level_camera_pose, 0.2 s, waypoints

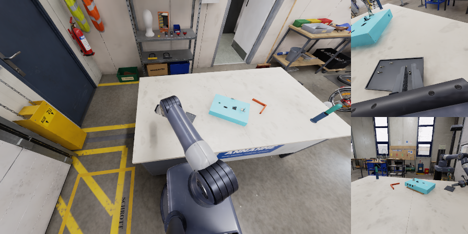R 73 807 543, 87 46 -18, -20 0 -98, 11. Base. Head -6 54. Camera 842, 0 81 59, 100 0 0
R518702386587546482480500402011 B500500500 E500500

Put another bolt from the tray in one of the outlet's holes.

R519703386587546483481500402009
